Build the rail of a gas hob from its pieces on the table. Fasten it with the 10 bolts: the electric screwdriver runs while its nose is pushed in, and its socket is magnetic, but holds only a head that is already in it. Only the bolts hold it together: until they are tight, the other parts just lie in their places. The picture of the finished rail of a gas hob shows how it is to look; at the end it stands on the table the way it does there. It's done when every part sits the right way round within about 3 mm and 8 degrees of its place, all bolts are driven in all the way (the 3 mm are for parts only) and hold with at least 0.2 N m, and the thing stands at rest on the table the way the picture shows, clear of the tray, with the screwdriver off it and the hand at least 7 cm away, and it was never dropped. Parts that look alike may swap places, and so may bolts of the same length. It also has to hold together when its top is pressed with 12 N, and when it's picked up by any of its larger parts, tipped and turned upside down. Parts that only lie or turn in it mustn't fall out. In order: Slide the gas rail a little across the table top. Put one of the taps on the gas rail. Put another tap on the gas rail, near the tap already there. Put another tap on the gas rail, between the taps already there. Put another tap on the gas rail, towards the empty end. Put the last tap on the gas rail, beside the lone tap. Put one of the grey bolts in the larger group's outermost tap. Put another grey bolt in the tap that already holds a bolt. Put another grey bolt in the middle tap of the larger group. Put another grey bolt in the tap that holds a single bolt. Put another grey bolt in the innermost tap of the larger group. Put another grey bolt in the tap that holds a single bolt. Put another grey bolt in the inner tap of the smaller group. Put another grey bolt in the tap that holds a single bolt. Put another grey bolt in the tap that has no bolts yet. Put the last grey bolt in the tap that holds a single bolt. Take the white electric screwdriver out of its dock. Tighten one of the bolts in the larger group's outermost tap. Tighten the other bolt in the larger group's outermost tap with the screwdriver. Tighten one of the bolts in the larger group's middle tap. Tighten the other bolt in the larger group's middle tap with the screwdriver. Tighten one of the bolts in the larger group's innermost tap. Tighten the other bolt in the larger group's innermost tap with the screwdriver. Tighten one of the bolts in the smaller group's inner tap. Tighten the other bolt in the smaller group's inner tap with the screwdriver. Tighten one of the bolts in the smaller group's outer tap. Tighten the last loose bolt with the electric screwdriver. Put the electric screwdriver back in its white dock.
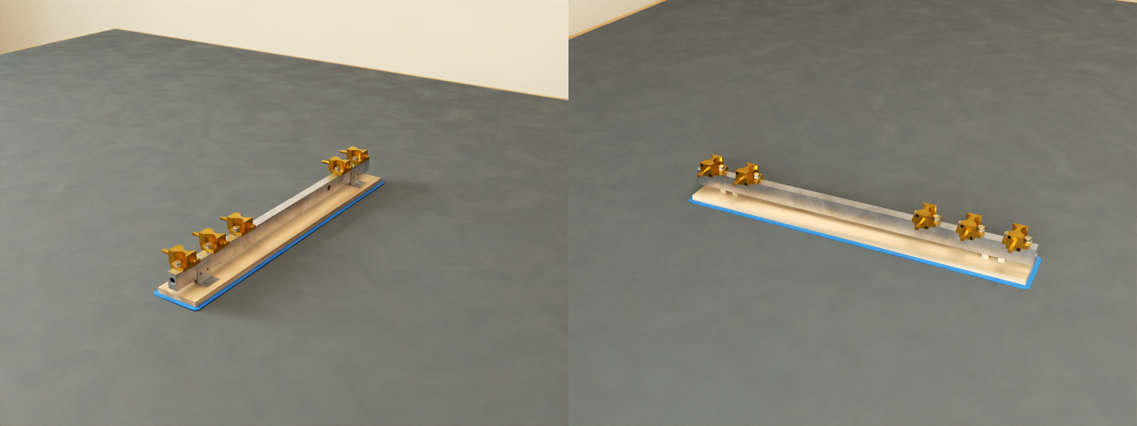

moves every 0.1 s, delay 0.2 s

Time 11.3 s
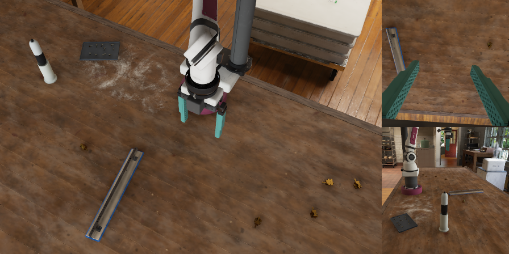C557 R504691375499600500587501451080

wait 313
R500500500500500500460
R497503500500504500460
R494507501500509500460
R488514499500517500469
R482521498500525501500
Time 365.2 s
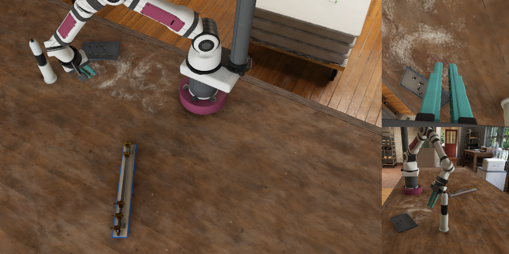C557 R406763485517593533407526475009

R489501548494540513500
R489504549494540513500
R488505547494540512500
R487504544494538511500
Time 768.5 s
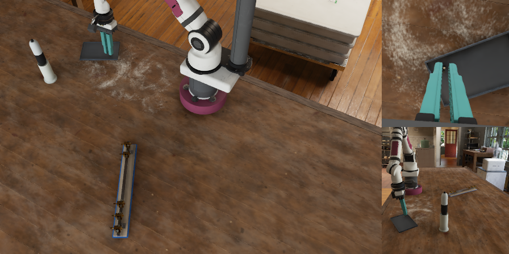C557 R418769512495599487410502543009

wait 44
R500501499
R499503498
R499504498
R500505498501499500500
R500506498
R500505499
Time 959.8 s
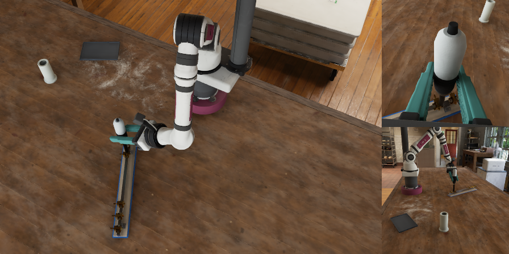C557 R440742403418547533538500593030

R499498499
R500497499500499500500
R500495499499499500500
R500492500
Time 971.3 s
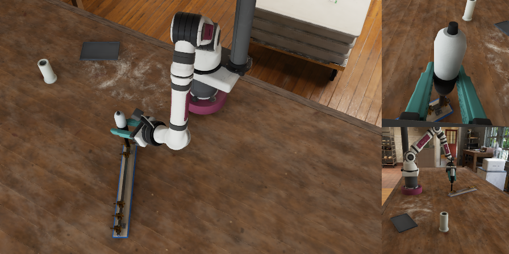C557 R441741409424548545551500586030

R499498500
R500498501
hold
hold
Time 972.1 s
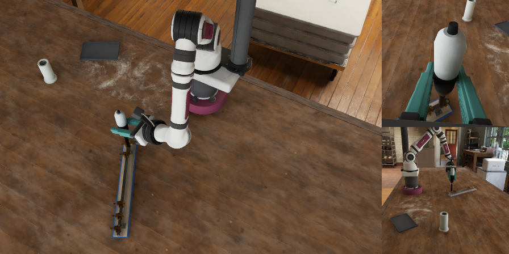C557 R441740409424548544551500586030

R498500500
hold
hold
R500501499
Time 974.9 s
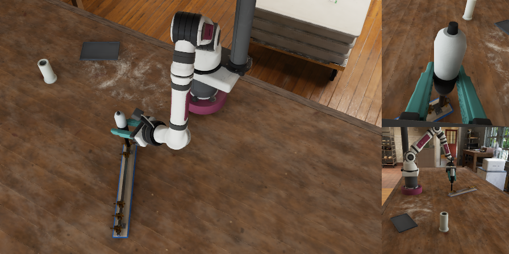C557 R441741409424548544551500586030

hold
hold
hold
hold
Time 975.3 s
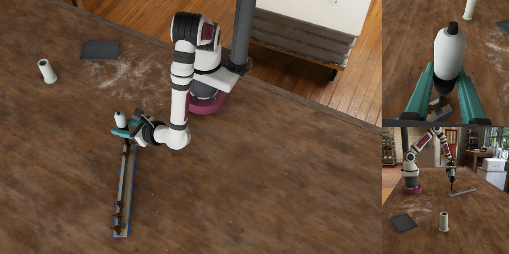C557 R441741409424548544551500586030

hold
hold
hold
hold
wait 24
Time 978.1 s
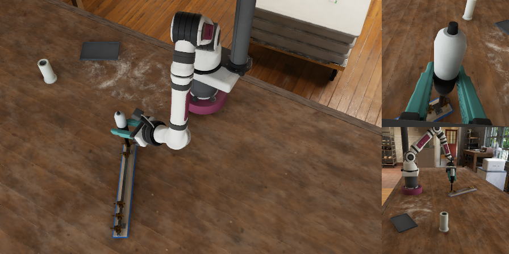C557 R441741409424548544551500586030

hold
hold
hold
hold
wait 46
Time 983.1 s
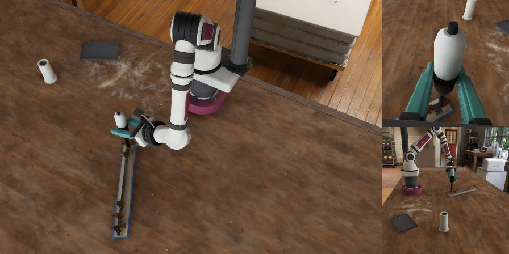C557 R441741409424548544551500586030

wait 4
R499501500
R499500500
R499499500
hold
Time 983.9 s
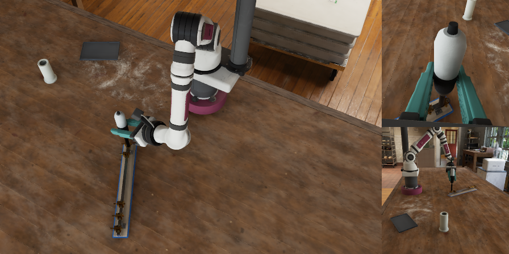C557 R441741408424548545551500586030

R500500500
R500499501
R499499501
R498500500
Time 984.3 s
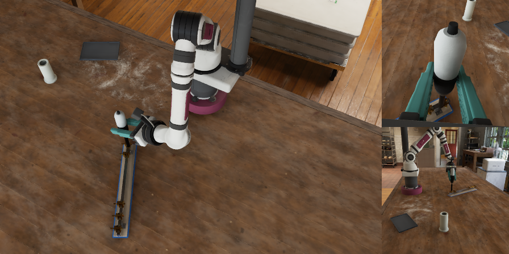C557 R441740409424548544551500586030

R498500500
R498500501
hold
hold
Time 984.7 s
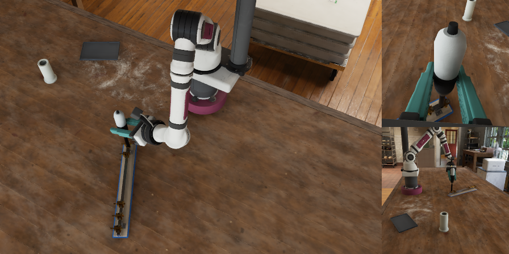C557 R441740409425548544551500586030

hold
hold
hold
hold
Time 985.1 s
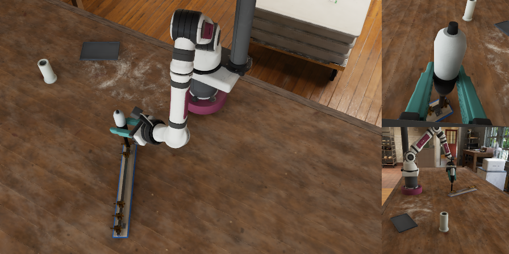C557 R441740409425548544551500586030

hold
hold
hold
hold
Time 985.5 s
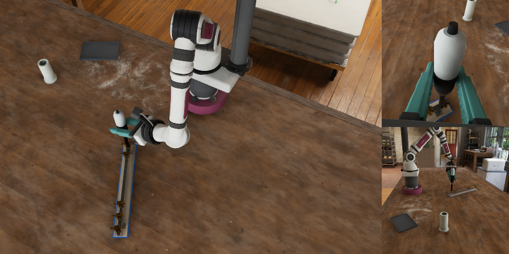C557 R441740409425548544551500586030

hold
hold
hold
hold
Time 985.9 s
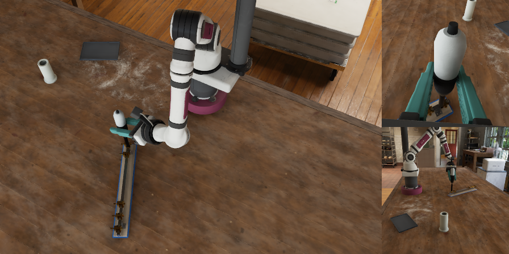C557 R441740409425548544551500586030

hold
hold
hold
hold
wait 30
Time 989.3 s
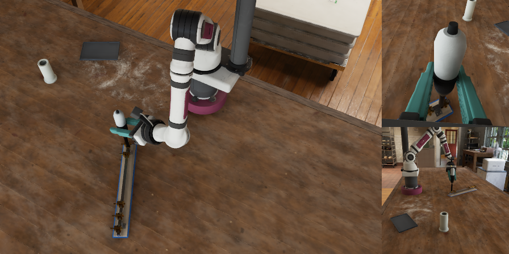C557 R441740409424548544551500586030

hold
hold
hold
R499501501
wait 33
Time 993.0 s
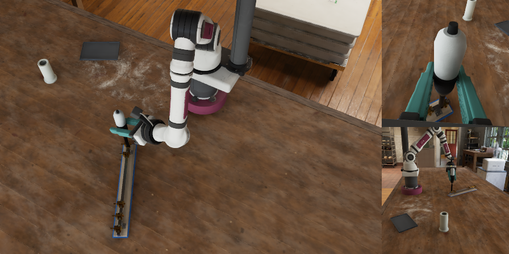C557 R441740409425548544551500586030

hold
hold
hold
hold
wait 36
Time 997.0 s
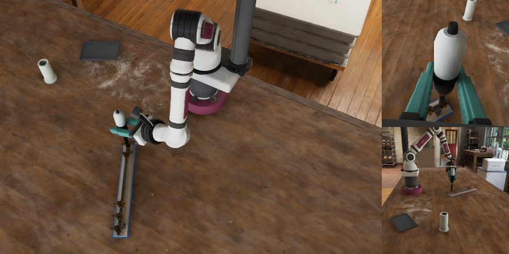C557 R441740409425548544551500586030

hold
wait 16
R500500500500499501500
R500500500500498501500
R500499500500497501500
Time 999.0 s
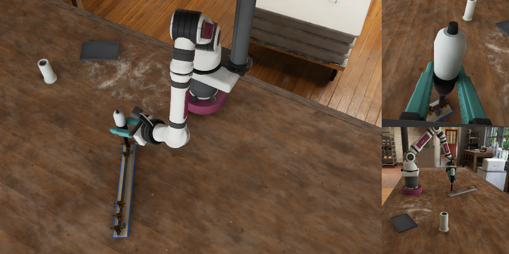C557 R441740409424548544550500587030

R501497500
R501496499
R499494500
R498492501500502500500
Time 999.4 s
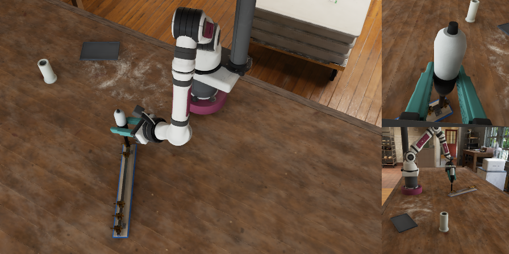C557 R441739409423548542548501588030

R497492501500503500500
R497494501
R499497501500501501500
hold
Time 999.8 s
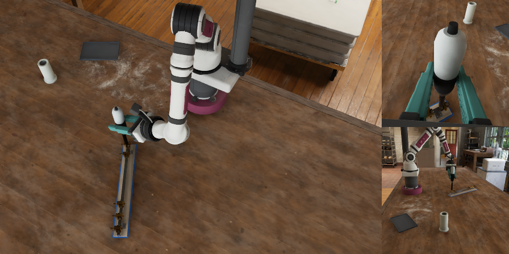C557 R440736409424548544550501586030

R500499500
hold
hold
hold
hold
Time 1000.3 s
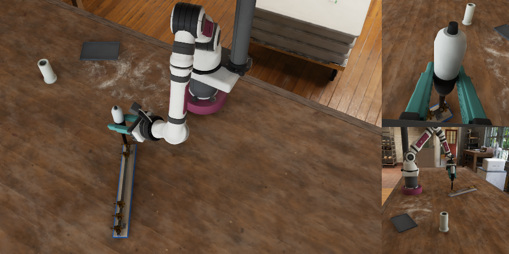C557 R440736409424547544551501586030

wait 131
R501500500
R502500499
R504501498
R507503498
R508503497
R507503497
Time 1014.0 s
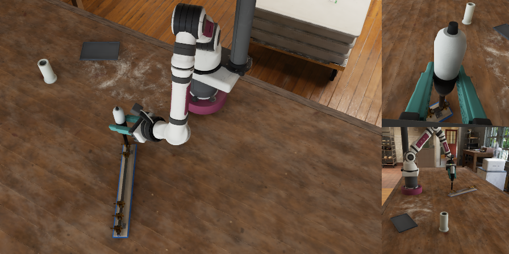C557 R442737409424547544551501586030

R504504498
R502504499
R501504499500500499500
R500504499
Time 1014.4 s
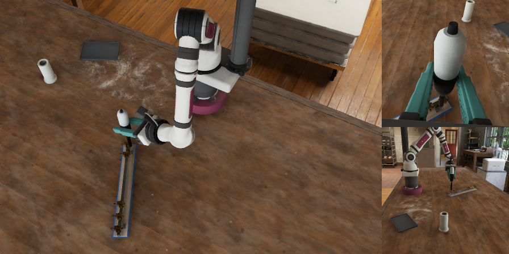C557 R444739408424547544551501586030

R500504500
hold
R500501500
R500500500
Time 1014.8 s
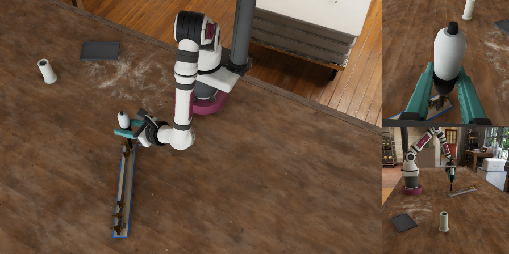C557 R444740408424548544551501586030

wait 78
R499499501
R498499501
R498499500
R498499500
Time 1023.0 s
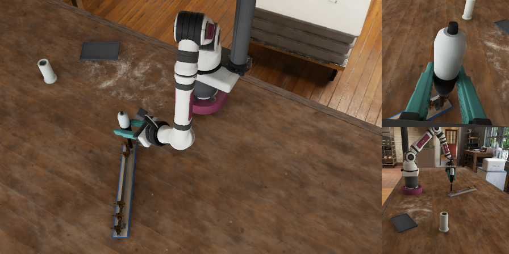C557 R443740408424548544551501586030

R499499500
hold
hold
hold
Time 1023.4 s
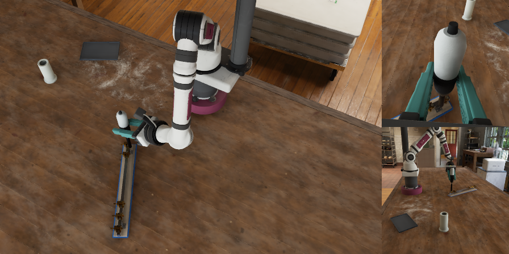C557 R443740408424548544551501586030

hold
hold
hold
hold
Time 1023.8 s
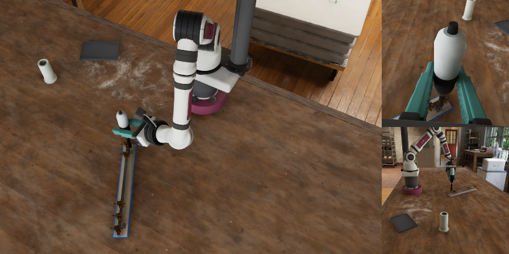C557 R443740408424548544551501586030

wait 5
R499499500
hold
R499500500
hold
hold
R499500500
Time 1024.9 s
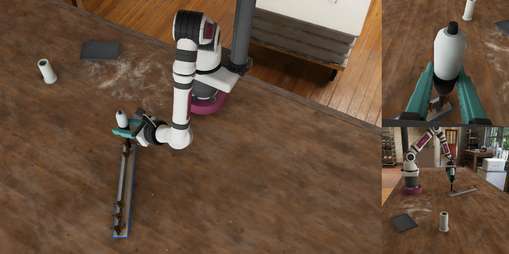C557 R442740408424548544551501586030

hold
hold
hold
hold
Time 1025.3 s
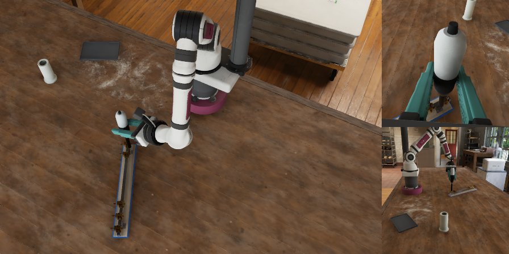C557 R442740408424548544551501586030

hold
hold
hold
hold
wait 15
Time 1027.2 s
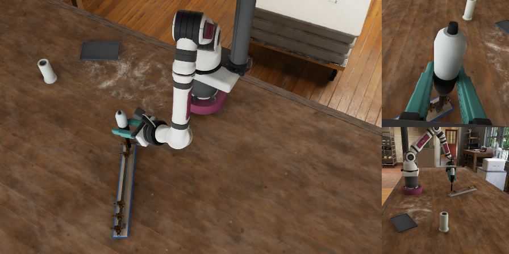C557 R442740408424548544551501586030

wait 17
R501500500
R502500501
hold
R501500500
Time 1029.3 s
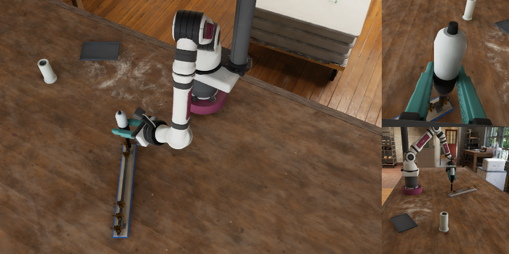C557 R443740408424548544551501586030

R501501499
hold
R500501499
hold
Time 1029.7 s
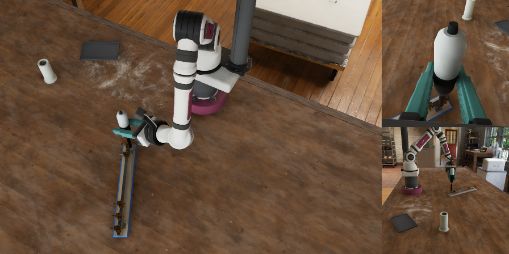C557 R443740408424548544551501586030

hold
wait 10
R501500501
hold
R500500501
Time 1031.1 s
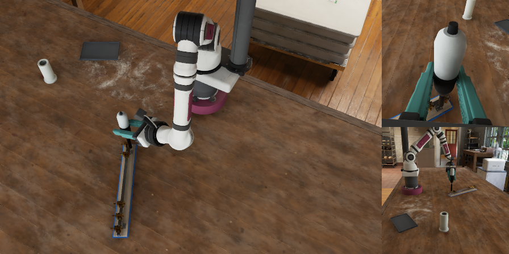C557 R443741408424548544551501586030

hold
R499499500
R498499500
hold
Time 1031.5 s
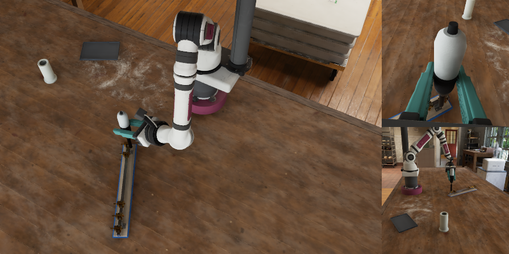C557 R443741408424548544551501586030

hold
hold
hold
hold
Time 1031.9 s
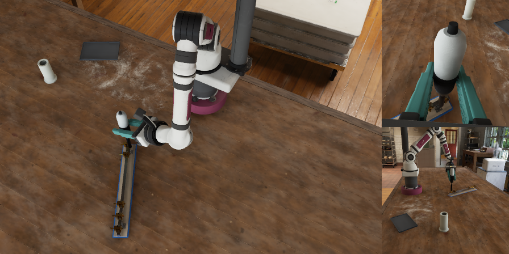C557 R443741408424548544551501586030

hold
hold
hold
hold
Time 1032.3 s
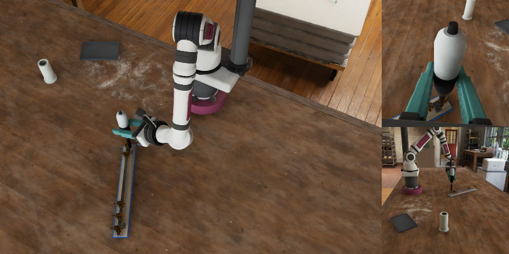C557 R443741408424548544551501586030

hold
hold
hold
hold
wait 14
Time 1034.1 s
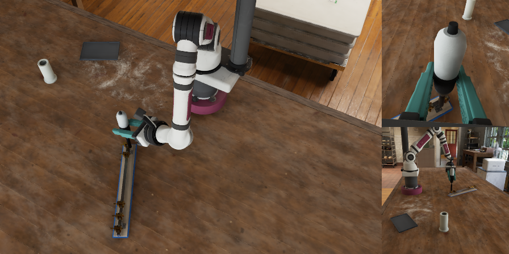C557 R443741408424548544551501586030

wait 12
R500499499
R501499499
R501499499
R501498499
R501497499
R501494500
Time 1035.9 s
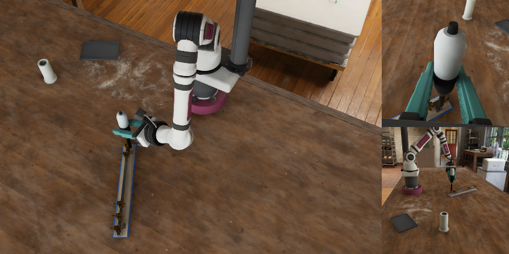C557 R443740408424548544551501586030

R500491501
R496490502
R493492504
R493495504
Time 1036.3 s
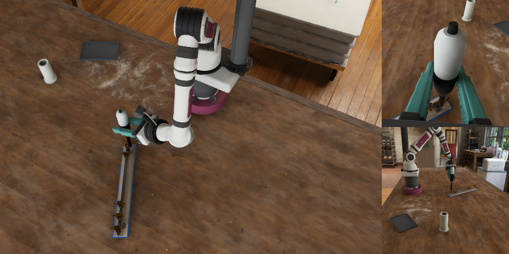C557 R442737408424548544551501586030

R494497503
hold
hold
hold
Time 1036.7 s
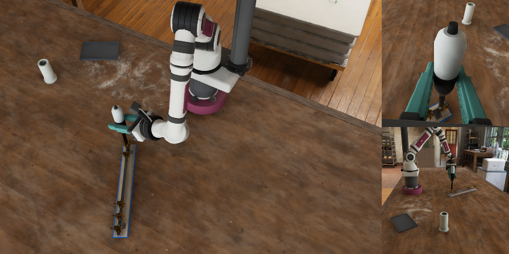C557 R440736409424548544551501586030

R500500500
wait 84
R500500500
R500502499
R500504497
R501505496
R501505497
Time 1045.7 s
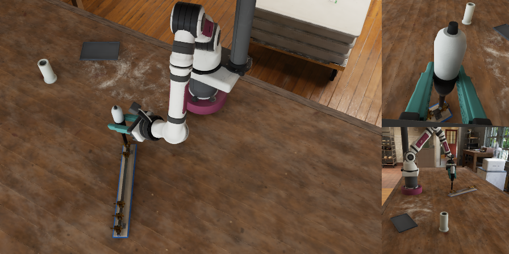C557 R440737409424548544551501586030

R500504499
R500502500
R501501500
hold
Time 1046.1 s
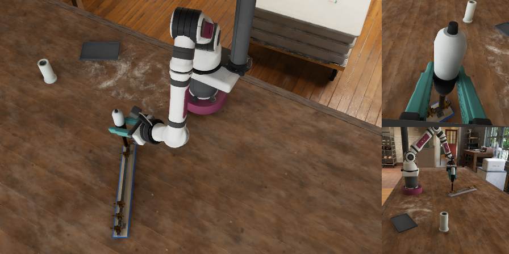C557 R440739408424548544551501586030

R501500500
R501500501
hold
hold
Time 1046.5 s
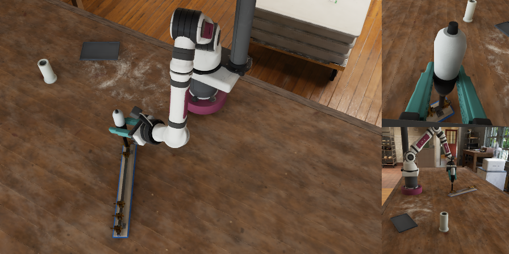C557 R440739408424548544551501586030

hold
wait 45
R501500501
hold
R500500501
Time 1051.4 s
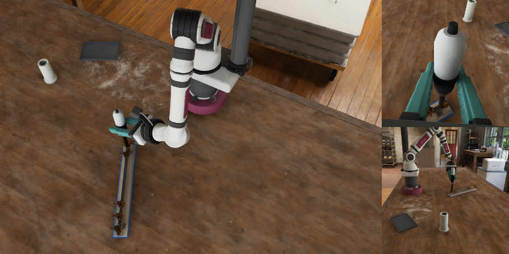C557 R441739409424548544551501586030

hold
hold
hold
hold
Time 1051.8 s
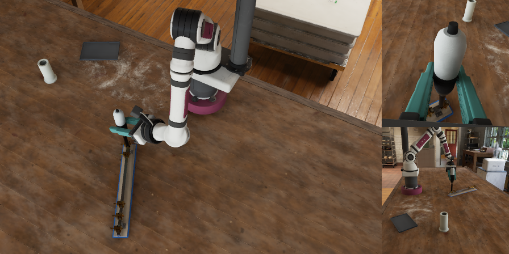C557 R441739409424548544551501586030

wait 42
R500500500
R500501499
hold
R500501500
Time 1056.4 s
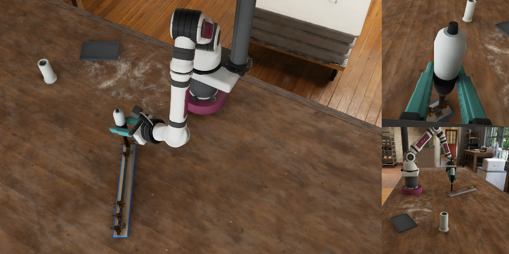C557 R441739409424548544551501586030

R499501500
R499501500
R499501500500500501500
hold
